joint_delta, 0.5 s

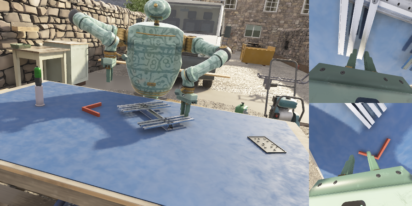R joints 131 48 -127 120 -102 81 -48, 439 -230 170, -1 0 -100, 100 -3 -1, 38. L joints 97 34 -109 87 -116 81 -25, 546 194 43, 1 0 -100, -82 -57 -1, 22. Torso joints 262. Base. Camera 1677 25 457, -95 1 -31, -2 100 9

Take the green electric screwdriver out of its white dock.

L584555506596514570497500 B500500500
